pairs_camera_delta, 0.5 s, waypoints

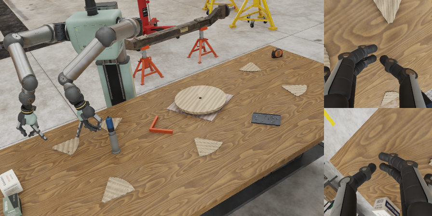R -716 140 1701, -21 82 53, 98 18 11, 5, tips 0 -13 145, 23 10 147, 0 10 146, -23 101 131. L -345 108 1681, 40 77 50, 92 -33 -21, 6, tips 0 13 145, 23 -11 147, 0 -10 147, -23 -103 129. Base. Camera 1801, -11 -84 -53

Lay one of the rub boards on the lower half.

R: position x=+8 y=+40 z=+28 rotation rx=+0.0 ry=+0.0 rz=-0.1 grip=+1 thumb thumb_x=+0 thumb_y=+0 thumb_z=+0 index index_x=+0 index_y=+1 index_z=+0 middle middle_x=+0 middle_y=+1 middle_z=+0 ring ring_x=+0 ring_y=+2 ring_z=-2 | L: position x=+6 y=+41 z=+28 grip=+1 thumb thumb_x=+0 thumb_y=+0 thumb_z=+0 index index_x=+0 index_y=+0 index_z=+0 middle middle_x=+0 middle_y=+0 middle_z=+0 ring ring_x=+0 ring_y=+0 ring_z=+0 | base forward=+0 left=+0 turn_left=+0.0
